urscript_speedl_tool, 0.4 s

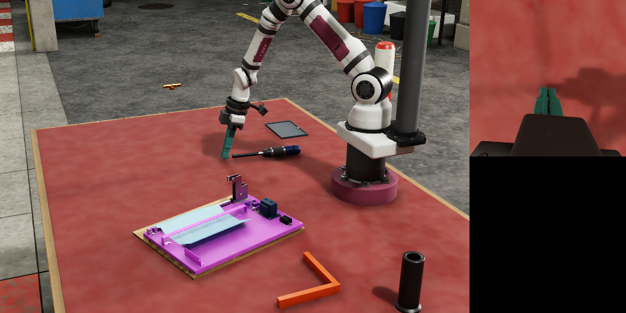R -39 671 1630, -25 97 3, -22 -9 97, 2. Camera 1456, -1 38 92, 100 2 0

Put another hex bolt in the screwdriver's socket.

speedl(in_tool([-0.009, -0.004, -0.006, 0.00, 0.00, 0.00]), a=5)
rq_move(255)
